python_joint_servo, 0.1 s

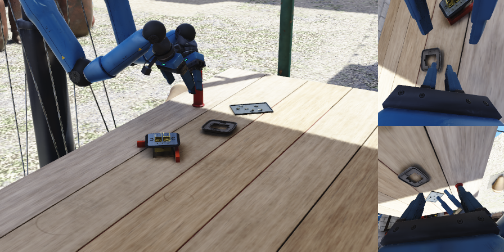R joints -11 25 101 30 -111 -53, 555 -14 166, 9 49 -87, -98 18 0, 82. L joints -7 9 111 25 -84 97, 569 59 122, 47 -48 -74, -85 -4 -52, 24. Torso joints 612. Base. Camera 1514 -1451 740, -50 77 -39, 84 53 -2
right.servo_j([-0.200, 0.433, 1.771, 0.520, -1.940, -0.933])
right.gripper.move(0.082)
left.servo_j([-0.129, 0.150, 1.940, 0.428, -1.470, 1.696])
left.gripper.move(0.024)
torso.move(0.612)
base.move(0.000, 0.000, 0.000)

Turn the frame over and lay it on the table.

right.servo_j([-0.200, 0.433, 1.770, 0.520, -1.941, -0.935])
left.servo_j([-0.122, 0.359, 1.667, 0.406, -1.611, 1.815])
